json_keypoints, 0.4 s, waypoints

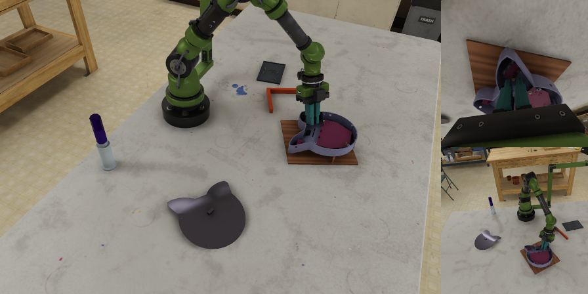R 426 106 52, 26 -22 -94, 64 76 -1, 10. Camera 542 -841 811, -31 64 -70, 90 44 1
{"arm": {"points": [394.7, 133.3, 164.8, 415.8, 94.8, 52.1, 435.2, 117.8, 51.9]}}

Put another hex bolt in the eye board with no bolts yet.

{"arm": {"points": [411.6, 119.7, 230.8, 413.3, 98.4, 111.8, 432.6, 121.4, 111.7]}}
